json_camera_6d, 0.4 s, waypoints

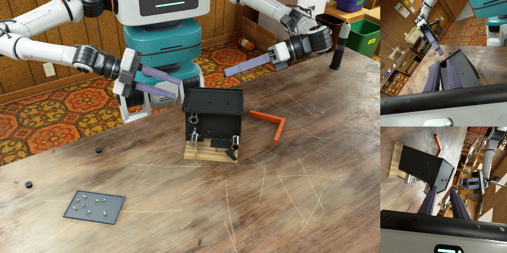R -47 -112 1033, 93 29 22, 36 -82 -44, 36. L 115 -157 1018, -92 32 22, 19 -12 98, 17. Base. Camera 798, -1 -78 -63
{"right": {"position": [-0.047, -0.112, 1.033], "rotation": [-0.053, -0.485, 0.873, 0.359, -0.825, -0.437], "gripper": 0.036}, "left": {"position": [0.115, -0.157, 1.018], "rotation": [-0.336, -0.940, -0.053, 0.185, -0.121, 0.975], "gripper": 0.017}, "base": [0.000, 0.000, 0.000]}

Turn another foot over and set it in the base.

{"right": {"position": [-0.111, -0.071, 1.060], "rotation": [-0.061, -0.528, 0.847, 0.624, -0.683, -0.380], "gripper": 0.036}, "left": {"position": [0.122, -0.152, 1.031], "rotation": [-0.546, -0.837, 0.020, 0.327, -0.192, 0.925], "gripper": 0.000}, "base": [0.000, 0.000, 0.000]}
